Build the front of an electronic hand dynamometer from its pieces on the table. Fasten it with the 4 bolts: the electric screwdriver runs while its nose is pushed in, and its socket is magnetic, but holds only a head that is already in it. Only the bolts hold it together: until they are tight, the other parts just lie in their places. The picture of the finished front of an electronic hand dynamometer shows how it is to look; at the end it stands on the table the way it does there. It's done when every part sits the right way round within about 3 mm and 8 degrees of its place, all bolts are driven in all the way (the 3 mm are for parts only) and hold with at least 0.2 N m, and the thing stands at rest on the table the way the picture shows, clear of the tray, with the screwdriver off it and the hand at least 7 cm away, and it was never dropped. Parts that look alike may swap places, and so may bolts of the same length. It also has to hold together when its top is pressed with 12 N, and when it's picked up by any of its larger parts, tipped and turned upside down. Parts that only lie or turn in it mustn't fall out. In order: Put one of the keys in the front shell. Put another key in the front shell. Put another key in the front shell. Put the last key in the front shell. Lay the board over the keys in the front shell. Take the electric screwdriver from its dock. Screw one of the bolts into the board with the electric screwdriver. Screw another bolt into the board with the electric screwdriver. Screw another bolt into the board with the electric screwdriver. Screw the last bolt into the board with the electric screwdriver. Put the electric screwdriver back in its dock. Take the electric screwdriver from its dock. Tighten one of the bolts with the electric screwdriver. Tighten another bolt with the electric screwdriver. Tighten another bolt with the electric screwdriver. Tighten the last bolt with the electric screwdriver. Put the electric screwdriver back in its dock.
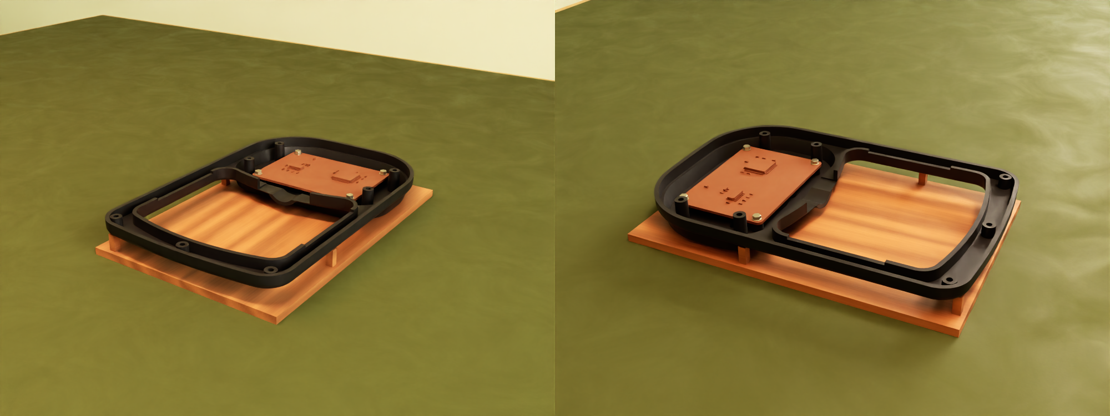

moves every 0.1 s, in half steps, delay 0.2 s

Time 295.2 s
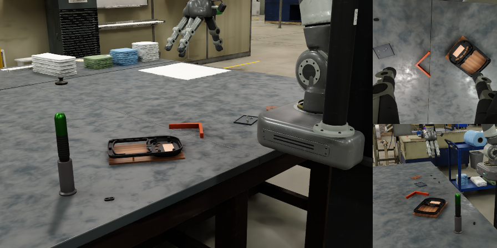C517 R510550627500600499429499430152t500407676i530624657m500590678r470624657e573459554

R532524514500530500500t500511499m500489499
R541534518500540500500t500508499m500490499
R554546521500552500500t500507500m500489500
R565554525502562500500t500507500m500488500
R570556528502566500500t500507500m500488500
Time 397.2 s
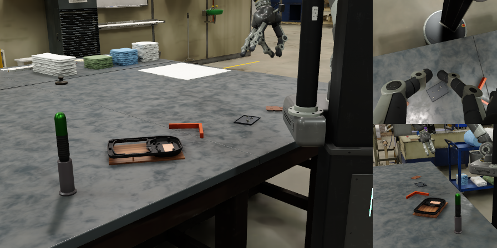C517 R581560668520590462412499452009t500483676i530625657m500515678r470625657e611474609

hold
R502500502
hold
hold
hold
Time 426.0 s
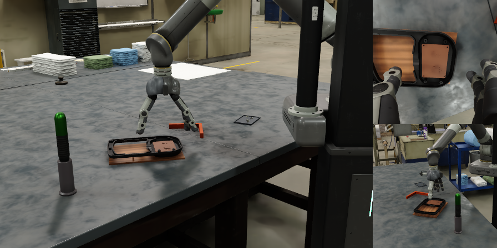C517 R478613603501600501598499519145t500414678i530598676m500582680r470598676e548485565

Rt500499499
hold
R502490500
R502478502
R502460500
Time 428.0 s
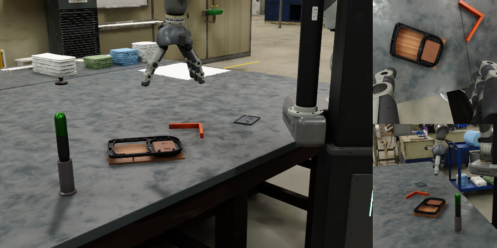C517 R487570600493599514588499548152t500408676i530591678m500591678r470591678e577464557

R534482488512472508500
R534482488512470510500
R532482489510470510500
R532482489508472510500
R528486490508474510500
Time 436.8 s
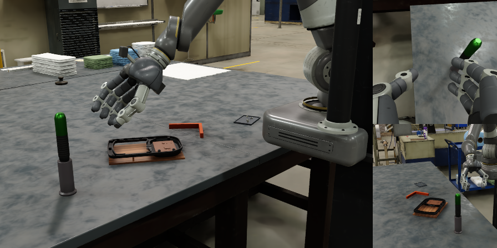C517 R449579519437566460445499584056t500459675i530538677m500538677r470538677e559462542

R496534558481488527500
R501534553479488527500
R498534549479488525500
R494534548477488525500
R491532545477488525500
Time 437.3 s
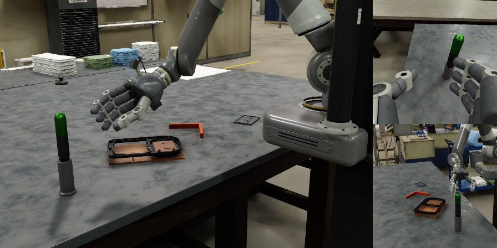C517 R446586533430544444437499578069t500453676i530545678m500545678r470545678e544471554

R483532545476488524500
R472534543476486522500
R464534532480488519500
R458528515483490516500
R459520499486492511500
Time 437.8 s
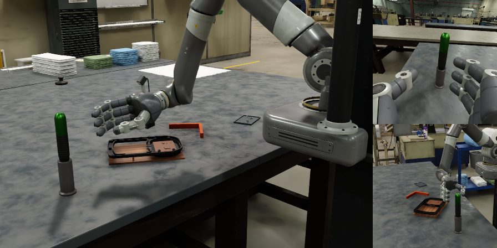C517 R442594546430515431430499571069t500453676i530545678m500545678r470545678e527493576

R461516490490494508500
R468510482
R475504479
R484500481500502500500
hold
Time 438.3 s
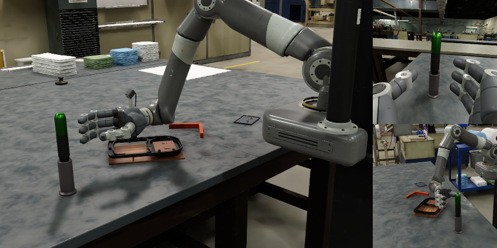C517 R431599546434500425425499566069t500453676i530545678m500545678r470545678e518510584

hold
R502500500500500500500
R500500500
hold
hold
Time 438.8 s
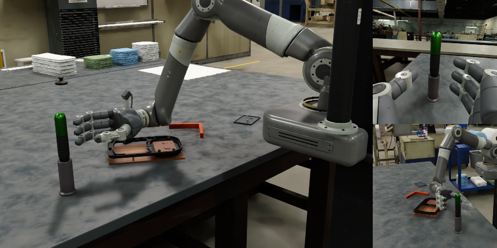C517 R429599543434500425425499566069t500453676i530545678m500545678r470545678e517511583

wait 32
R496500493t500505500i500495500m500495500r500495500
R486500483
R473502469502500500500t500505500i500495500m500495500r500495500
R462502455502500498500t500505500i500495500m500495500r500495500
R459500452502500498500t500505500i500495500m500495500r500495500
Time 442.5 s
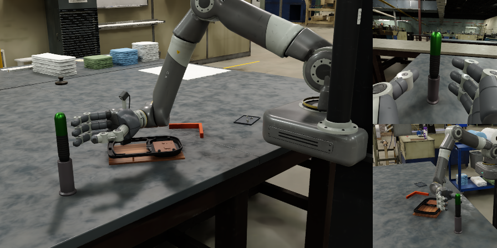C517 R426599541434500425425499566062t500456676i530541678m500542678r470541678e516511582

R464500457t500505500m500495500
R473498469502502498500t500505499i500497499m500497499r500497499
R479498478t500511498i500494499m500494499r500494499
R484498485t500501500i500499500m500499500r500499500
R492500490
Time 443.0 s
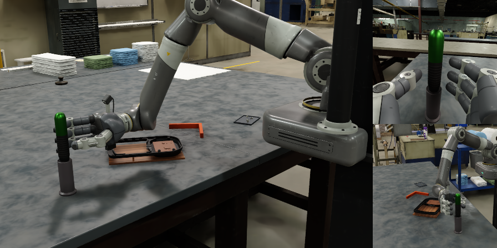C517 R417599530434502425425500566050t500462676i530536678m500536678r470536678e512513575

R495500495
hold
Rm500501500
hold
hold
hold
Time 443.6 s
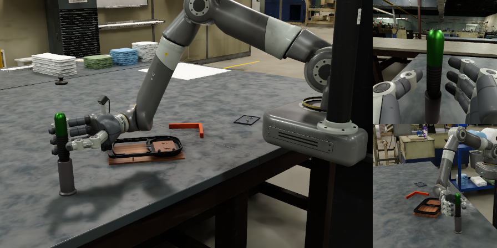C517 R415599528434502425425500566049t500463676i530535678m500535678r470535678e511513573

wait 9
Rt500505500i500495500m500495500r500495500
hold
Ri500495500m500495500r500495500
Rt500505500i500495500m500495500r500495500
Rt500505500i500495500m500495500r500495500
Ri500495500m500495500r500495500
Rt500504500i500495500m500495500r500495500
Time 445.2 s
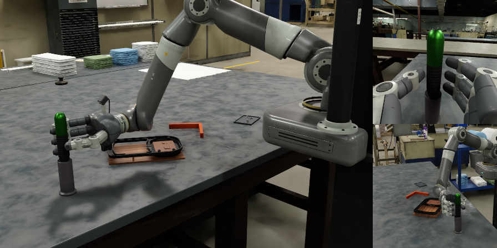C517 R415599528434502425425500566038t500468676i530529678m500529678r470529678e511513573

Rt500504500i500495500m500495500r500495500
Rt500504500i500495500m500495500r500495500
Rt500499500i500495500m500495500r500495500
Rt500502499i500499499m500499499r500499499
Rt500511496i500495498m500495498r500495498
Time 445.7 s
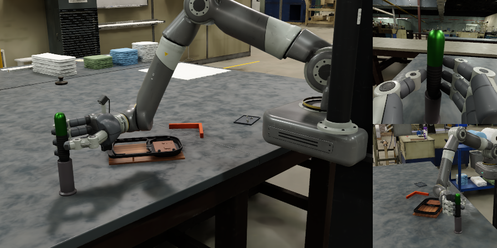C517 R415599528434502425425500566027t500472676i530523678m500523678r470523678e511513573

Rt500521493i500492497m500491497r500491497
Rt500525490i500489496m500488496r500488496
Rt500523491r500488496
Rt500523491i500488496m500488496r500487496
hold
hold
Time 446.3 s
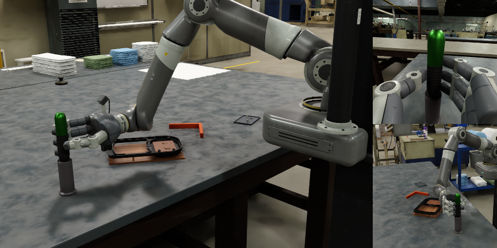C517 R414599528434502425425500566024t500474675i530522678m500522678r470522678e511513573

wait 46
Rr500487495
hold
hold
hold
hold
hold
hold
hold
hold
hold
hold
hold
hold
hold
hold
hold
hold
hold
hold
hold
hold
hold
hold
hold
hold
hold
hold
hold
hold
R500496502
R500494500
R500490500
R502486500
R500478500
R498470500e508478488
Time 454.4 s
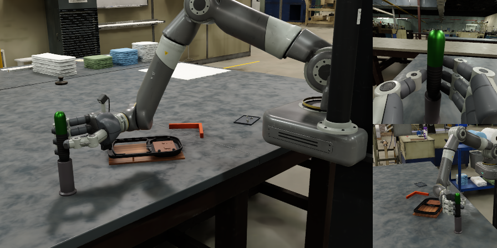C517 R414598528434502425425500566024t500474675i530522678m500522678r470522678e511513573

R498460500
R500450500
R500442500
R502436500
R505438505502496500500t500522492m500487496
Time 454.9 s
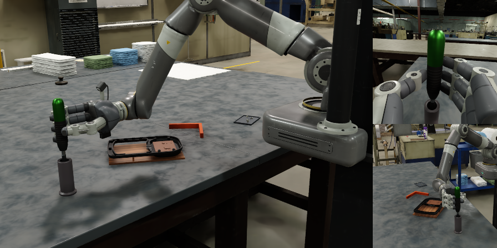C517 R414588528433502425425500567024t500474675i530522678m500522678r470522678e514506570

R512442516504494499500
R522454528503492497500
R532468536505488495500m500488496
R541486548507486494500t500523491r500488496
R547500557509484494500
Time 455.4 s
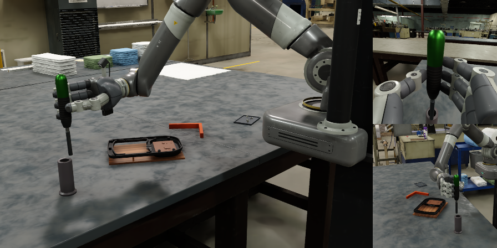C517 R418574532437506422422500563024t500474675i530521678m500521678r470521678e522494569

R552510560511482494500e511498524
R554516560511482494500
R558518561511482494500
R563516562511482495500
R561512563511482495500
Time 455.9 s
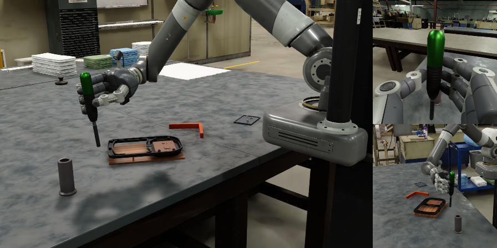C517 R434576549452519415413499549024t500474675i530521678m500521678r470521678e528492577

R558512561511484495500
R561512563511484495500e513502524
R565508564511484494500
R564508560511486495500
R564512558511486495500
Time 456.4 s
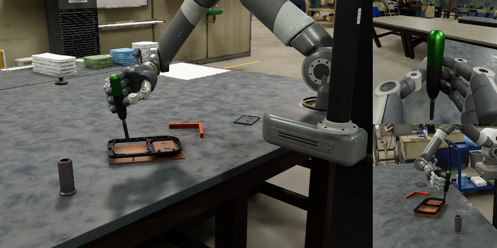C517 R450579564464529411407499537024t500474675i530521678m500521678r470521678e532491583

R564512558511486495500
R564512560513488495500
R568514561514488497500
R570514560512488497500e518500519
R568516559512488497500
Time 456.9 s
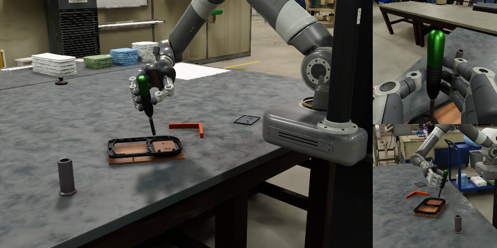C517 R468583581475541412404499527024t500474675i530521678m500521678r470521678e539490589

R564516558512488497500
R566516559514490497500
R567516561514490497500
R567514563514490497500
R568514567512490497500e516504519
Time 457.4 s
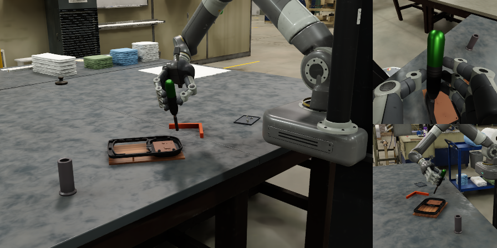C517 R487588597485552416402499517024t500474675i530521678m500521678r470521678e545489594

R571514564512490497500
R572516560514490499500
R573514562514490499500
R571510564512490499500
R569512563512490499500
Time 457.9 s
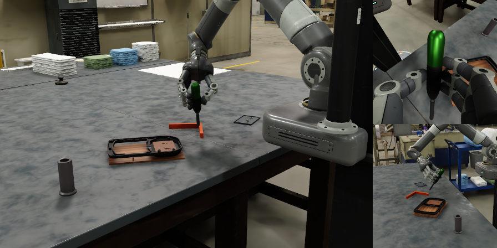C517 R507592615492563422400498508024t500474675i530521678m500521678r470521678e551489599

R570516560514490499500e513506514
R571514562514490499500
R571510564514488499500
R576512565514488499500
R578514565514488499500
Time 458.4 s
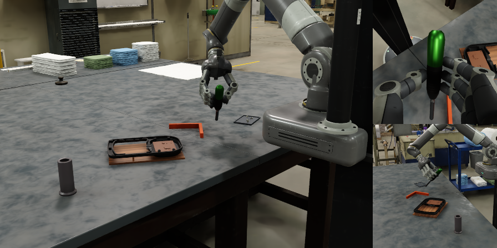C517 R527596633499572430400498499024t500474675i530521678m500521678r470521678e556491604

R577510563512486499500
R575508562513486501500
R577512563515486501500
R580518565515486501500e518512517
R575526562513486501500
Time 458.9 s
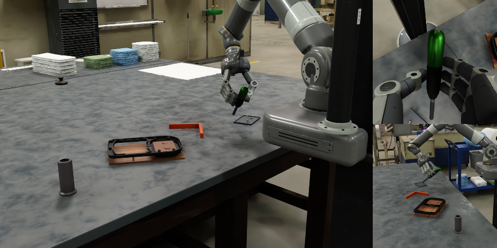C517 R549600651507580440401498486024t500474675i530521678m500521678r470521678e563493610

R565530555511488502500
R555532547511488502500
R543530540509490502500
R530526526506494501500
R520520516504496501500
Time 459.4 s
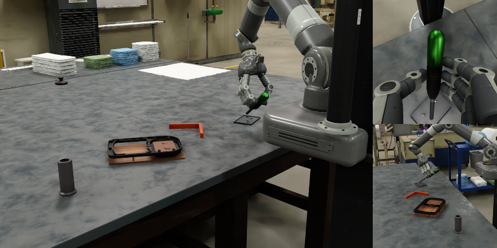C517 R569609667512586450404498474024t500474675i530521678m500521678r470521678e570499617

R510512506
R502508502
R500504500502500500500
hold
hold
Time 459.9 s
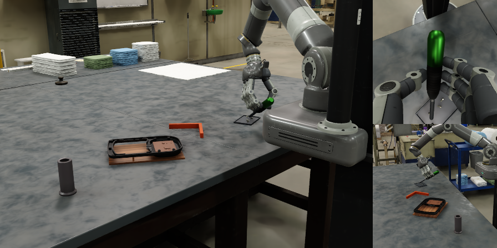C517 R572613670513587452404498472024t500474675i530521678m500521678r470521678e571501619

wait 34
Ri500489497
hold
hold
hold
hold
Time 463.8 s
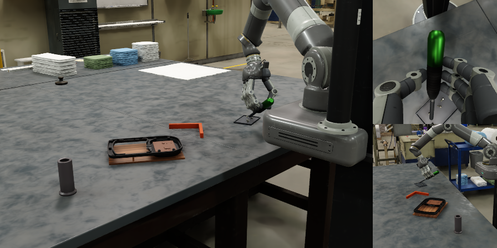C517 R572613670513587452404498472024t500474675i530522678m500521678r470521678e571501618

R498498500500502500500
R494500501
R489502505502506500500
R485504507502508500500
R488504509502506502500
R490504508500506502500
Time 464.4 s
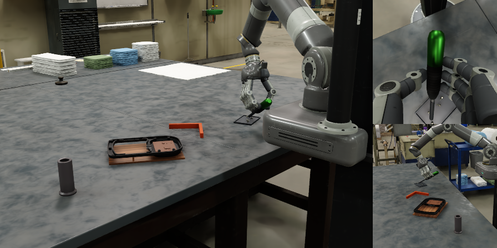C517 R570614670511587452403499475024t500474675i530522678m500521678r470521678e571502619

R493502508
R497502507
R499500506
R500498508i500488496
R497498507r500489497
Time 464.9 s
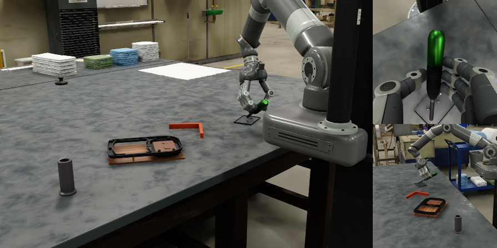C517 R568615672509587452402498479024t500474675i530522678m500521678r470521677e570504620

R495500505
R495500505
R495498507
R497498507
hold
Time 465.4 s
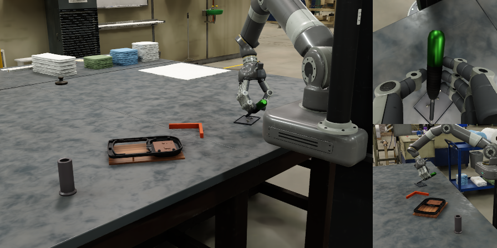C517 R567615674509587452402498479024t500474675i530522678m500521678r470521678e570506621

hold
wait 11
R500498502
R501498504500498500500
R506500507500492500500
R512500508500484500500
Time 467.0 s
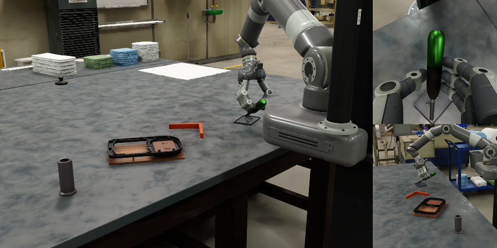C517 R567615675509588452402498478024t500474675i530522678m500521678r470521678e570507622

R521498510500476498500
R527498512500470498500
R527500512500470500500
R523500513500474500500
R519498514500478500500
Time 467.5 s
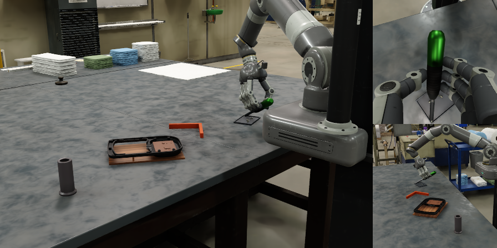C517 R572615678519588455409498459024t500474675i530522678m500521678r470521678e570508622

R518498515500482500500
R513498514500484500500
R509498512500486498500
R505500511500490498500r500488496
hold
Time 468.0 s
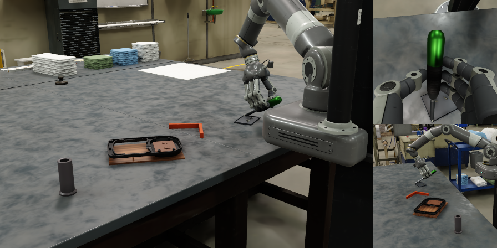C517 R578615682527588460418498442024t500474675i530521678m500521678r470522678e571508622

R497500503505496495500
R494500501512492487500
R492500500514488481500
R492500500514488481500
R494502501505496495500
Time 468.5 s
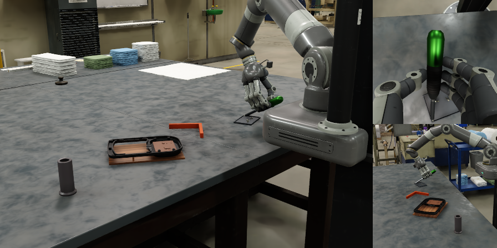C517 R578615682535587466423506436024t500474675i530521678m500521678r470522678e568507621

R500502502495510515500
R505506505489516527500
R505506503486518530500
R504506501486518532500
R504510501488518531500
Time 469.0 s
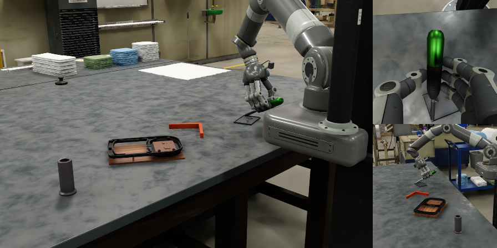C517 R579616682527589464421499439024t500474675i530521678m500521678r470522678e569505621

R506506499496510519500
R503502493504500501500e496482491
R494496493509494484500
R493490497511488473500
R492488500512484469500
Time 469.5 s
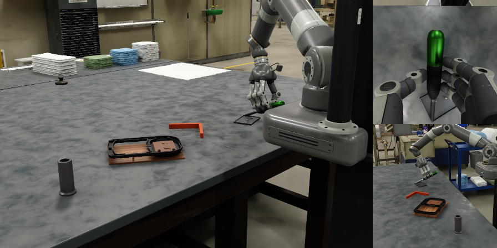C517 R580618681512590459418486445024t500474675i530521678m500521678r470522678e579507624

R492490500514484468500
R492492500514484468500
R492492500514482470500
R492496502511486477500
R494498501507492486500
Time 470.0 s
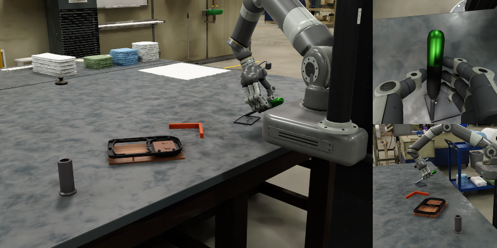C517 R579616682542587474427515433024t500474675i530521678m500521678r470522678e564503617

R498500502504494491500
R497500503505496493500
R494500501508492490500
R494502499513488483500
R494502501507496492500
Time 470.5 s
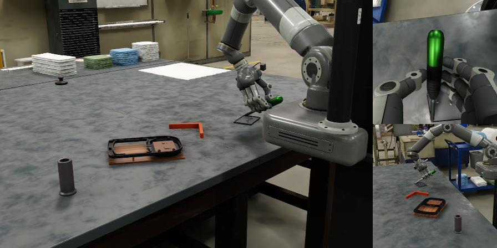C517 R578615682554582483435528430024t500474675i530521678m500521678r470522678e557502614

R498504502495508513500
R505504505488516527500
R505504505486518532500
R503506503486516532500
R505508503488516531500
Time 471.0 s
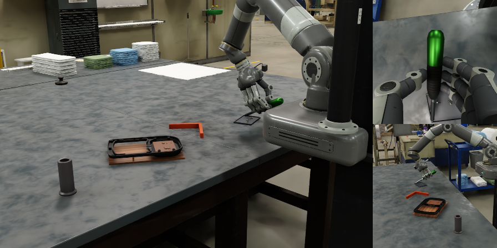C517 R578616682547586480430522432024t500474675i530521678m500521678r470522678e558501614

R505506503491514524500
R502500502495508515500
R502498498496504509500
R503496495497504505500
R505492495497504503500
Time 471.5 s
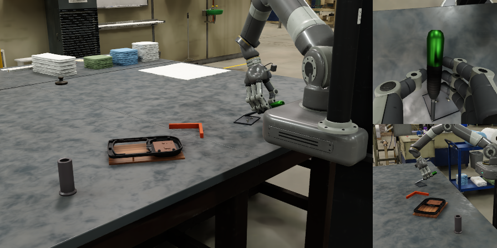C517 R579618681526591469421502438024t500474675i530521678m500521678r470522678e571502619

R505488493496502501500
R504484491493500497500
R505482493493500495500
R505482495492500493500
R505486495493500495500
